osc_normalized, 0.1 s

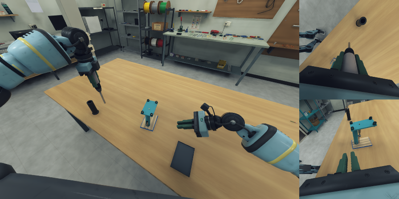R 466 -113 158, 15 84 -52, 99 -17 0, 12. L 587 340 298, 0 -1 -100, 99 16 0, 32. Base. Camera 175 9 600, 72 8 -69, 11 -99 0

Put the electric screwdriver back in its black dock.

[0.000, 0.000, 0.000, 0.000, 0.000, 0.000, 0.79, 0.032, 0.135, -0.015, -0.002, 0.000, 0.099, 0.60, 0.000, 0.000, 0.000]
